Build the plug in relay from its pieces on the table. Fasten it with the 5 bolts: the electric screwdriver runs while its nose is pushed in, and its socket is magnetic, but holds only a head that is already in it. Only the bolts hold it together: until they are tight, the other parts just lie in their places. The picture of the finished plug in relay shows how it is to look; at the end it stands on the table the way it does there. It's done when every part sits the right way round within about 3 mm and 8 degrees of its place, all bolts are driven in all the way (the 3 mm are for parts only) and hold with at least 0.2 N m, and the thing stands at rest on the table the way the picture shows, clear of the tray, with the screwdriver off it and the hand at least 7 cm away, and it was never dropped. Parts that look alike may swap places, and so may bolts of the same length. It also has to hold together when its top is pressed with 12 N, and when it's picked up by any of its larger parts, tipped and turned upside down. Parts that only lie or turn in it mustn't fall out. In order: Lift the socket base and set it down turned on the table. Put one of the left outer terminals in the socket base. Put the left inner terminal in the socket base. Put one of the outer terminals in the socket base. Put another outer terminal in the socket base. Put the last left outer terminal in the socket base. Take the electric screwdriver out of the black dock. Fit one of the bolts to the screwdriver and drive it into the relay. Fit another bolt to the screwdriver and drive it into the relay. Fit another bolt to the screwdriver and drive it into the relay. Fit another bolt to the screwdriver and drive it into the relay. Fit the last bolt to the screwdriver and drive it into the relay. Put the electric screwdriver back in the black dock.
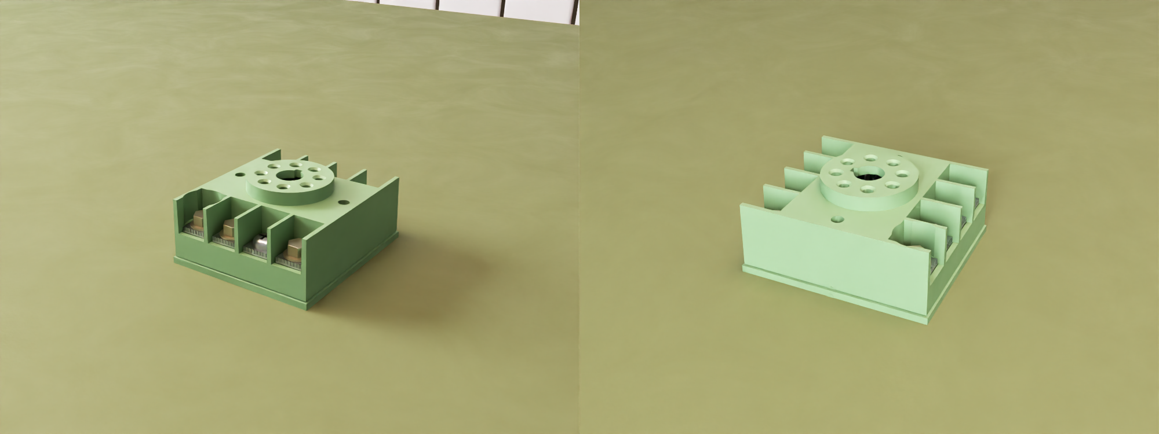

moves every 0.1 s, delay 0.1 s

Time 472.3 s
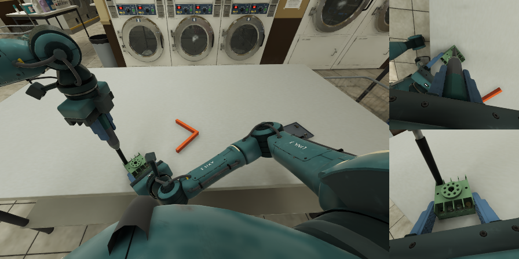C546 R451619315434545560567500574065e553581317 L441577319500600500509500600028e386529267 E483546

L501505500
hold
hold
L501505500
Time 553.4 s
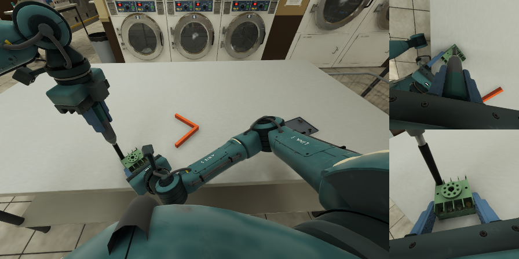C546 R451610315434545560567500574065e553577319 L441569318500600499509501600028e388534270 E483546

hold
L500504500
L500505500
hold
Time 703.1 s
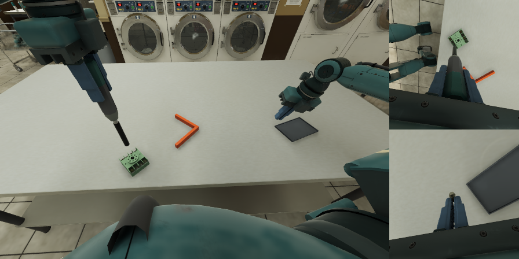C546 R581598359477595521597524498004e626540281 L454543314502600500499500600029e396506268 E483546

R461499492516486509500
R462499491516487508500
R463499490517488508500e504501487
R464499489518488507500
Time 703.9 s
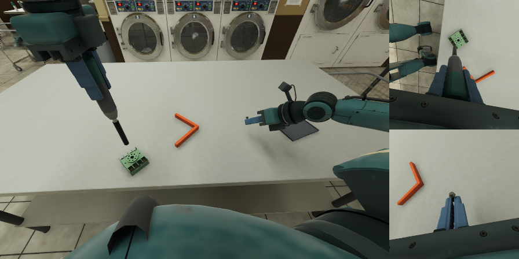C546 R548595350445567550582530549004e629538271 L454542314502600500499500600029e397506268 E483546

R473499491515493504500
R477499492512494502500
R480499493510496502500
R482499493510497502500
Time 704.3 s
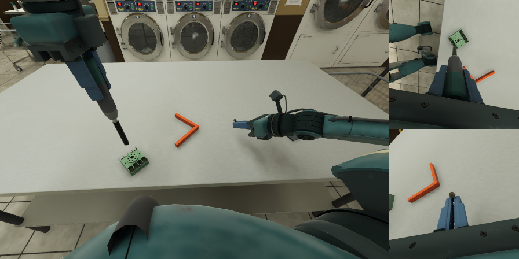C546 R536595346437552557575522562004e628540274 L454542314502600500499500600029e397506268 E483546

R481500493510497501500
R479500493510497501500e494502516
R478499493510497502500
R476499491511497502500e491503522
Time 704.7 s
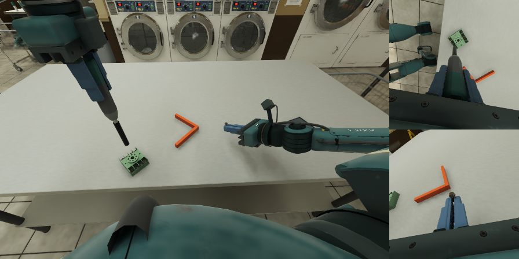C546 R527596343433542561572514568004e627543279 L454543314502600501499499600029e396507268 E483546

R469500487512497502500
R461498484513496502500e479511539
R457499481511497502500
R454498481509498501500
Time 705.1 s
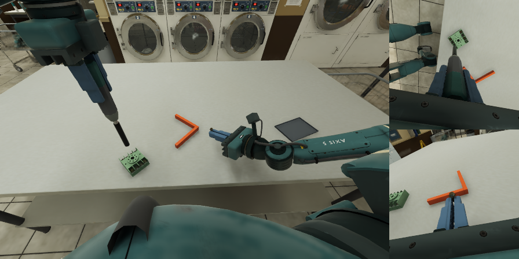C546 R513595337429529564568504573004e620545291 L454543314502600500499500600029e396505268 E483546

R454502480
R455504480502500500500
R455505480
R455506479
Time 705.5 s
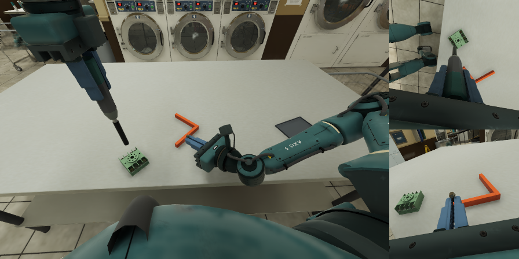C546 R492596328428524565567500574004e602553311 L454542314502600500499500600029e397506268 E483546

R455506479
R454505478
R455505479
R457504479e446519503
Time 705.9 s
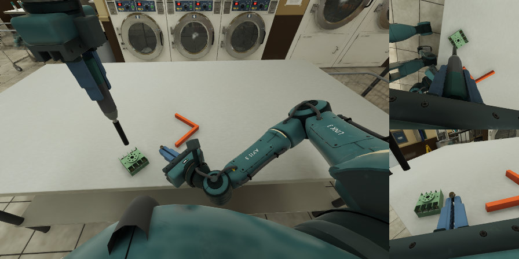C546 R475598320428524565567500574004e577566321 L454542314502600500499500600029e397506268 E483546

R463503482
R471502486
R479501493
R485500500
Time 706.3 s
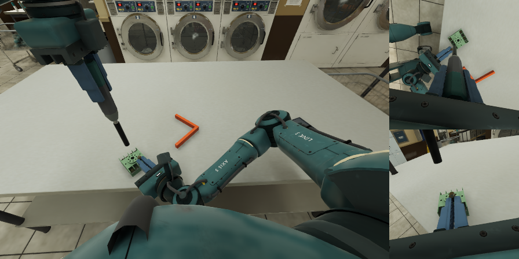C546 R457601312428524565567500574004e556574321 L454543314502600500499500600029e396506268 E483546

R489500505
R492499506
R496499504
hold
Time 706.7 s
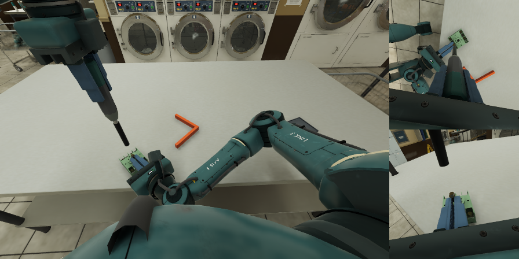C546 R453600314428524565567500574004e552574321 L454543314502600500499500600029e396506268 E483546

hold
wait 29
L500503500
L500509499
L499513499
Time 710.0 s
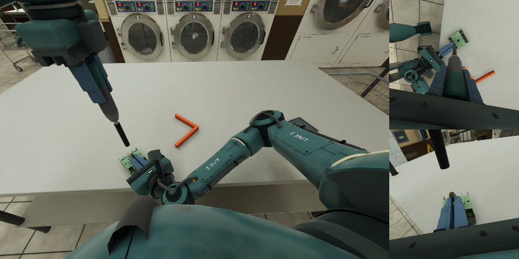C546 R452600314428524565567500574004e552574321 L454544314502600501499499600029e396507268 E483546

L500514499
L500513500
L500510500
L500507500
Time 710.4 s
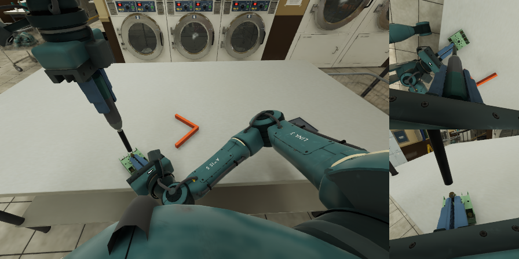C546 R452600314428524565567500574004e552574321 L454551314502600500499500600029e395509268 E483546

L500505500
L500503499
L500502499
L500502500
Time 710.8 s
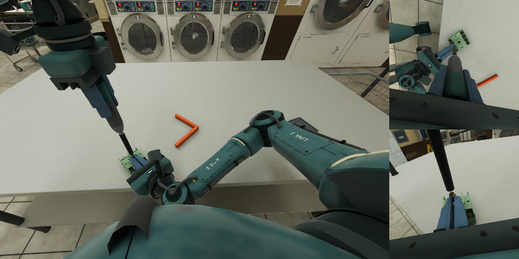C546 R452600314428524565567500574004e552574321 L454553314502600501499500600029e394510268 E483546

hold
L499501500
hold
hold
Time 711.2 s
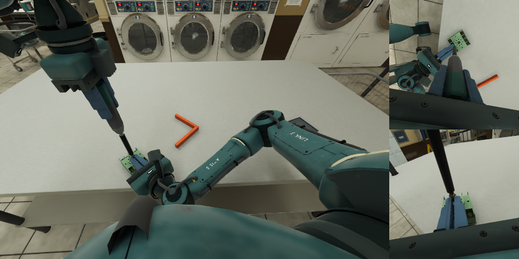C546 R452600314428524565567500574004e552574321 L453554314502600500499500600029e394511268 E483546

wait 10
L501500500
L501501500
hold
hold
hold
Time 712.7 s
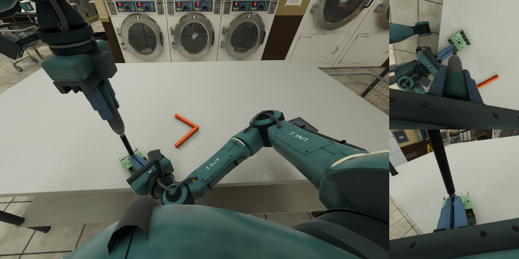C546 R452600314428524565567500574004e552574321 L454554314502600500499500600029e394511268 E483546

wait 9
L500501500
L500503500
L500504500
L500505500
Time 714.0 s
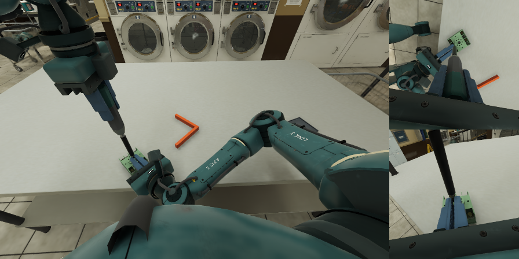C546 R453601314428525565567500574004e552574321 L454555314502600500499500600029e394512268 E483546

L500505500
hold
hold
L500503500
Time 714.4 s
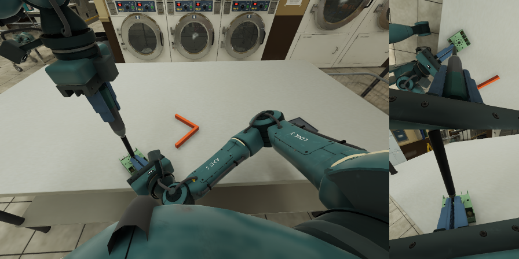C546 R453601314428525565567499574004e552574321 L454556314502600500499500600029e394512268 E483546

hold
R500497500 L500504500
hold
hold
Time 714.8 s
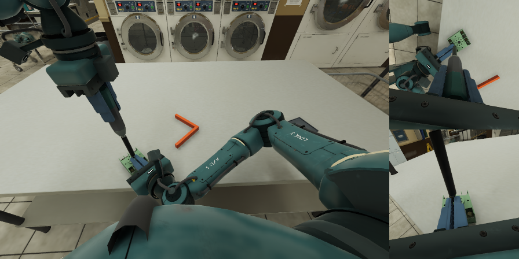C546 R453601314428525565567499574004e552574321 L454556314503600500499500600029e394512268 E483546

hold
hold
L500503500
hold
L500503500
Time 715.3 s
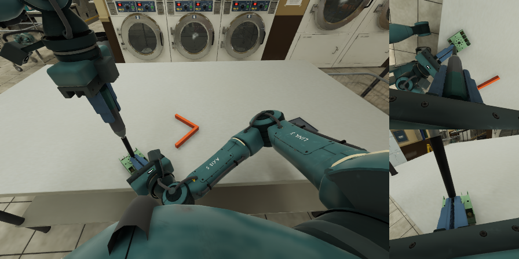C546 R453601314428525565567500574004e552574321 L454557314502600500499500600029e394512269 E483546

L500503499
hold
L500503500
hold
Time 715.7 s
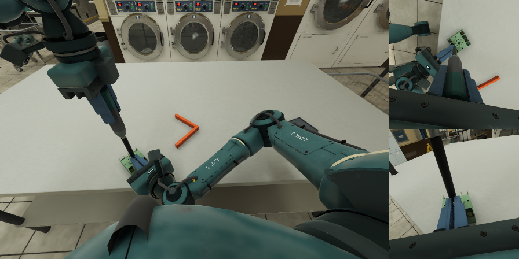C546 R453601314428525565567500574004e552574321 L454557314502600501499499600029e393512268 E483546

hold
Le498514504
hold
hold
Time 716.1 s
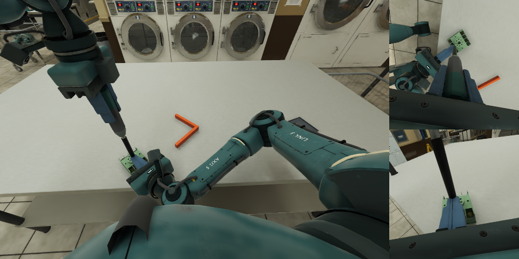C546 R452600314428525565567500574000e552574321 L454557314502600500499500600028e393514269 E483546

hold
L501501499
R500499500500500501540 L500499499
R500499500500500501540 L500499499
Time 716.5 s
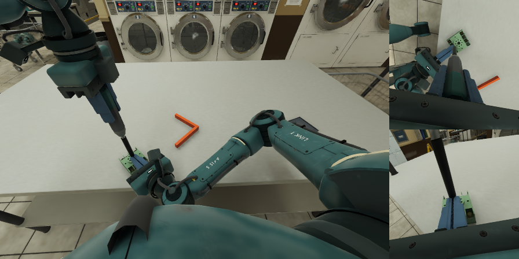C546 R453600314428525565567500574002e552574321 L454556314502600501499499600028e393515270 E483546

R500500500501500500540
R500501500501500500540
R501501500500500500534
R501501500 L500498500
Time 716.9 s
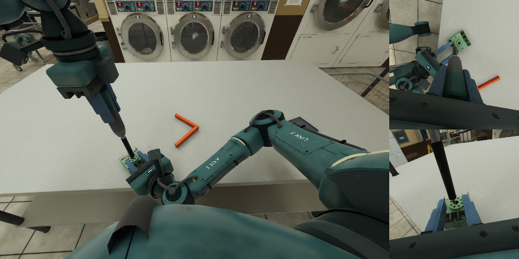C546 R452600314428524565567500574035e552574321 L454557314502600500499500600028e393515269 E483546

hold
hold
hold
hold
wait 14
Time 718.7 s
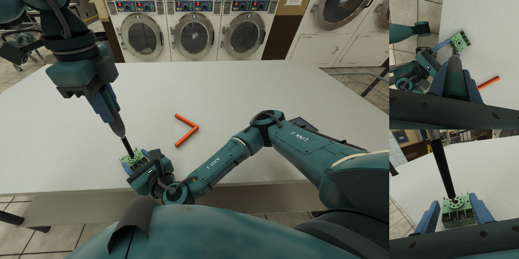C546 R453600314428524565567500574056e552574321 L454556314502600500499500600028e393515269 E483546

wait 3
R500500500500500500528
R500503500
R500506500499500499500 L500499501
R499510501497500496500 L498499506
R498513502494501493500 L495499512
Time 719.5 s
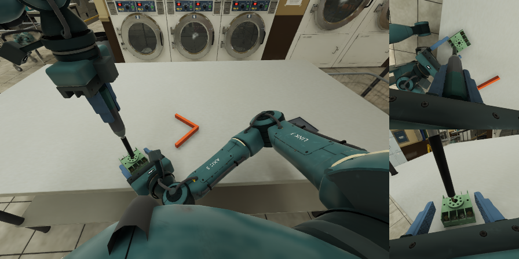C546 R453601314428525565567500574079e552574321 L454556314502600500499500600028e393515270 E483546

R498515503491501492500e495493502 L493501517
R498515502491500491500 L493503520
R499513501493500493500 L493506520
R500511501495500495500 L493509519
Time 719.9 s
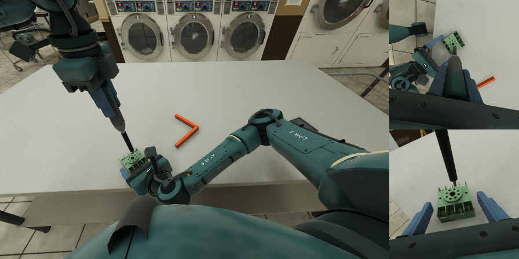C546 R452608315432540562568500574084e550573322 L451558321502600500499500600028e395516272 E483546

R501506500 L495511513
R500502500 L498512506
L500511501
L500509500
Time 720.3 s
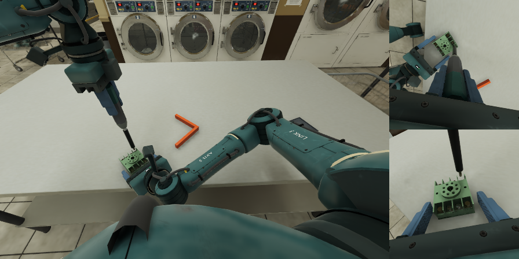C546 R452611315434546560568501574084e550572322 L449563327502600500499500600028e396519274 E483546

L499505500
hold
hold
hold
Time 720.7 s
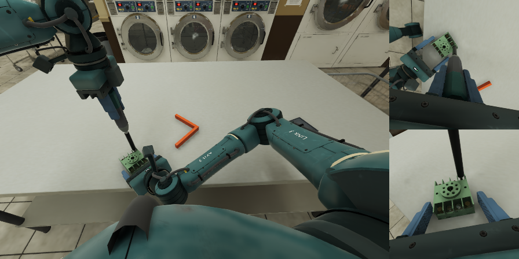C546 R452611315434546560568501574084e550572322 L449566327502600500499500600028e395521274 E483546

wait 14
R500500500500500500460
R500500500500500500460
R500500500500500500460
R500500500500500500460
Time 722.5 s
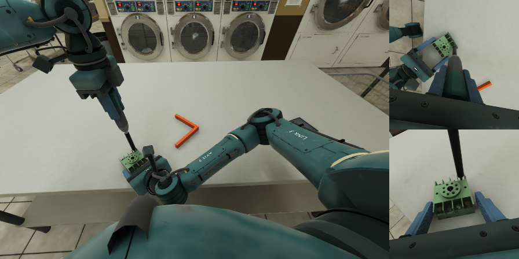C546 R452611315434546560568501574072e550572322 L449566327502600500499500600028e395521274 E483546

R501500500500500500490
R501500500500500500490
R500500500500500500490
R500501500
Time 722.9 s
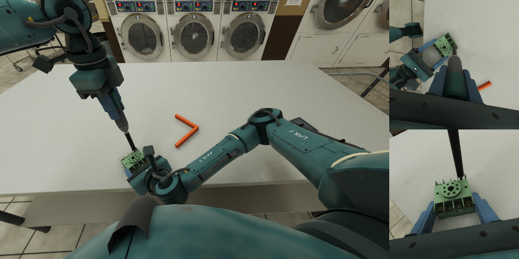C546 R452611315434545560567501574065e550572322 L449566327502600500499500600028e395521274 E483546

R499502500
hold
R500503500
hold
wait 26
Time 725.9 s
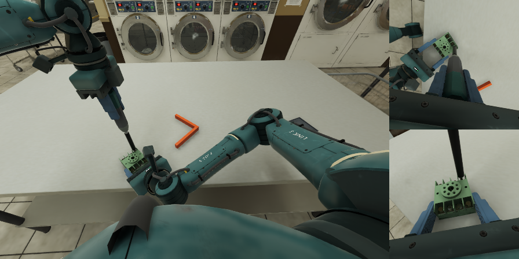C546 R451611315434545560567501574065e550573322 L449566327502600500499500600028e395521274 E483546

hold
hold
hold
hold
hold
hold
hold
hold
hold
hold
hold
hold
L501500501
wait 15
L500499500
hold
hold
hold
hold
hold
hold
L500502500
L500505500
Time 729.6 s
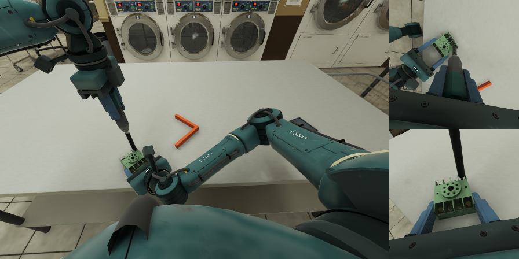C546 R451611315434545560567501574065e550573322 L449566327502600500499500600028e395521274 E483546

L500506500
L500505500
L500505500
L500505500
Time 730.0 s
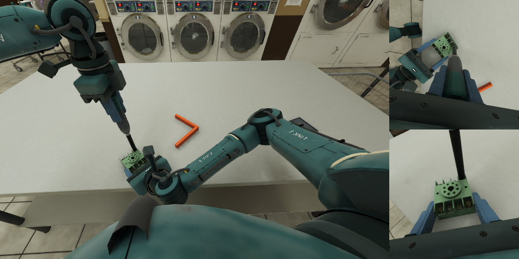C546 R451611315434545560567501574065e550573322 L449568327502600501499499600028e395522274 E483546

L500507500
hold
hold
hold
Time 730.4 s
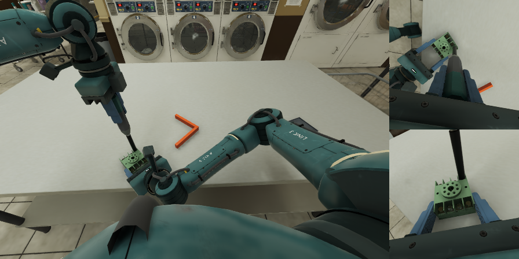C546 R451611315434545560568501574065e550573322 L449569327502600501499499600028e395522274 E483546

hold
L500505500
hold
hold
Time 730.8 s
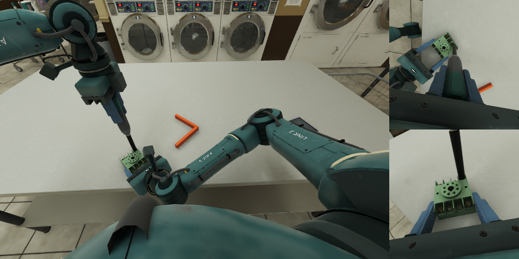C546 R451611315434545560568501574065e550573322 L449569327502600501499499600028e395522274 E483546

L500505501
hold
L500505500
L500505500
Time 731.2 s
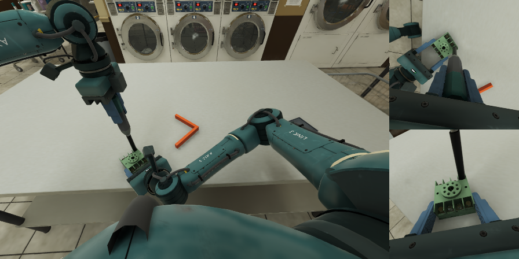C546 R451611315434545560568501574065e550573322 L449570327502600500499500600028e395522274 E483546

hold
L500505500
hold
L500505500
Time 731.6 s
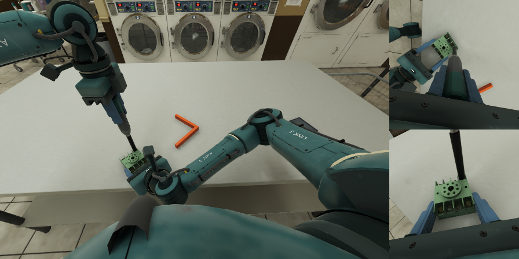C546 R451611315434545560568501574065e550573322 L449570327502600501499499600028e395523274 E483546

hold
L500505501
hold
L500505500
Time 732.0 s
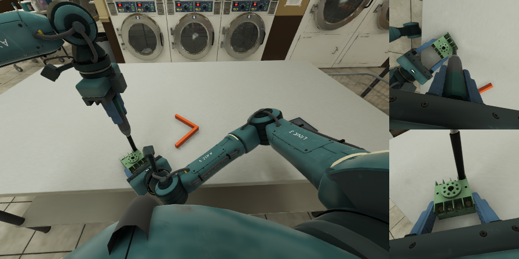C546 R451611315434545560568501574065e550573322 L449570327502600500499500600028e395523274 E483546

L500505500
hold
L500505500
L500506500
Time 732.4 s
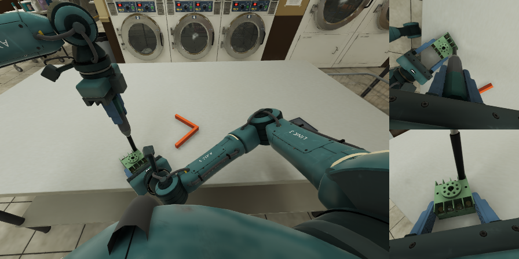C546 R451611315434545560568501574065e550573322 L449570327502600501499499600028e395523274 E483546

hold
hold
hold
hold
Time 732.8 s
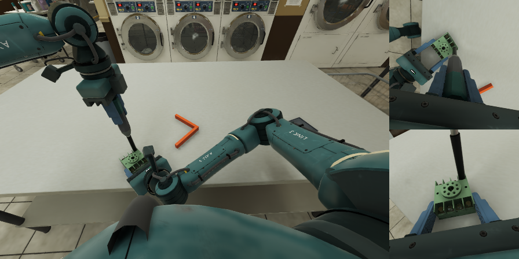C546 R451611315434545560568501574065e550573322 L449571327502600501499499600028e395523274 E483546

L500505500
L500506500
R500503500500500499500
hold
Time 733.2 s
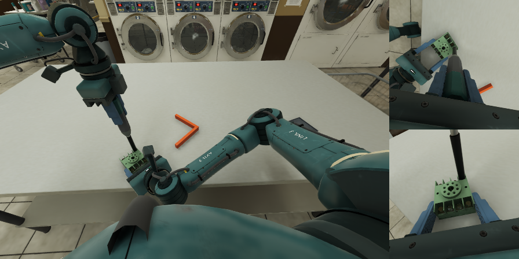C546 R451611315434545560568501574065e550573322 L449571327502600501498499600029e395523274 E483546

hold
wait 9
Le499529506
hold
L499505500499499499500
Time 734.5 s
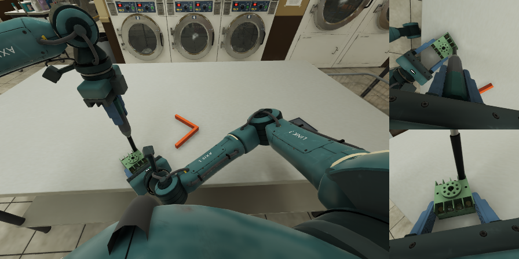C546 R451612315434545560568501574065e550573322 L449571327502600501499499600029e395528275 E483546

L499503500499498499500
L500501500500498500500
L500499500
L500499500499499500500
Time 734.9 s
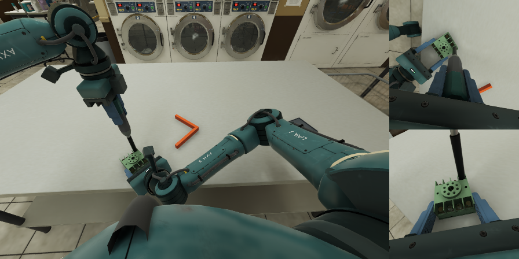C546 R451612315434545560568501574065e550573322 L449571327502600501497499600029e394530276 E483546

L500498500499498500500
L500496499
L500493499
L500492500
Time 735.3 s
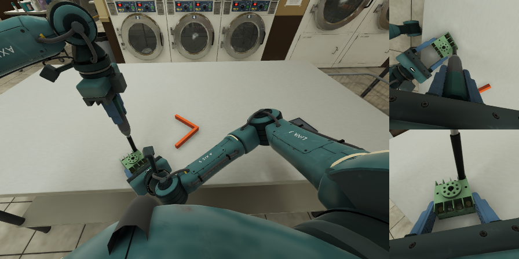C546 R451612315434545560568501574065e550573321 L449570327502600501495499600029e395529275 E483546

L500493500
L500494500
L500494500
L500495500
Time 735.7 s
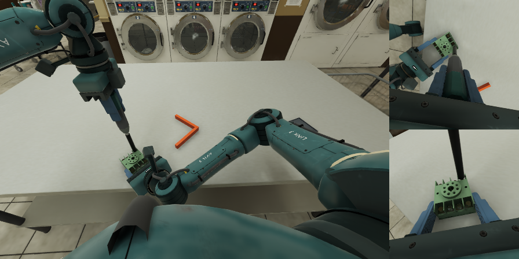C546 R451612315434545560568501574065e550573322 L449567327502600500495500600029e395528276 E483546

hold
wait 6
R500501500
R501500500500500499514
R501500500500500499513
